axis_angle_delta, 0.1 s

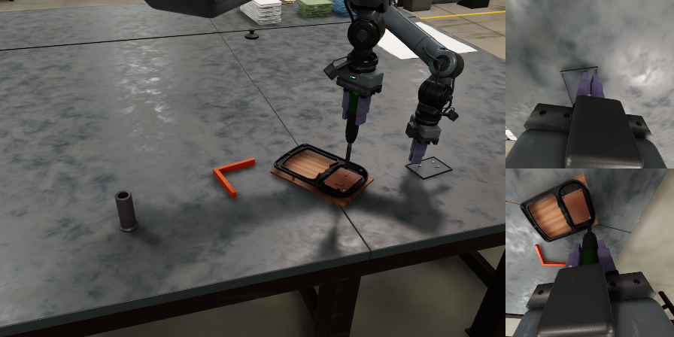R 401 12 247, 0 0 -100, 93 -36 0, 31. L 538 248 37, -4 -3 -100, -60 80 0, 6. Base. Camera 659 -967 758, -40 73 -56, 88 48 0

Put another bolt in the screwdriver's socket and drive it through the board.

right position: 0.0 0.0 0.1; gripper: 0.0
left position: 0.2 0.1 -0.5; gripper: 0.8
